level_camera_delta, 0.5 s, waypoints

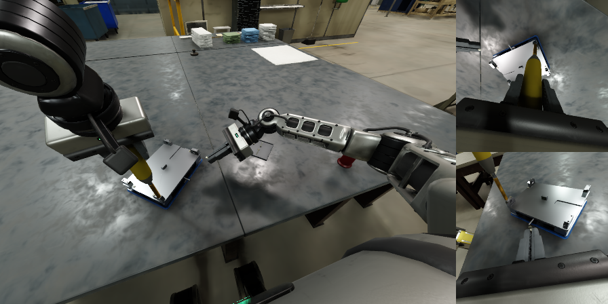R -52 378 327, -83 47 -28, -32 1 95, 2. L -189 235 207, -14 95 26, -88 0 -48, 34. Base. Head -18 47. Camera 461, 0 73 68, 100 0 0

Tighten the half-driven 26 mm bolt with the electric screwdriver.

R500500500500500500498 L500501500500500500466 B500500500 E500500
